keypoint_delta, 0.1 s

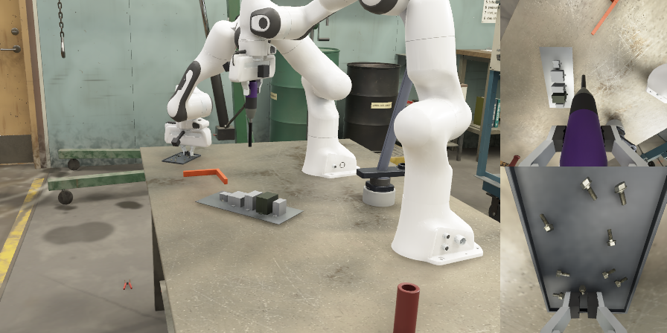R -245 569 2194, 2 100 1, -92 2 40, 8. L 9 244 1728, -1 100 0, 58 0 82, 37. Camera 1346, 0 27 96, 100 -1 0

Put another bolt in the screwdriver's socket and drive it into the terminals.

R501501500504500499495500503 L501500501478500469520500529
